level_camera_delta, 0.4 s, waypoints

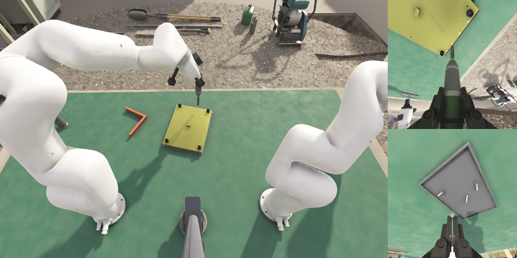R 682 728 454, -28 93 -24, 64 0 -76, 2. L 20 576 634, 43 89 17, -37 0 93, 29. Camera 795, 0 84 55, 100 0 0

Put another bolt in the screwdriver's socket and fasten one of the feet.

R499497500500500500498 L500499500500500500471
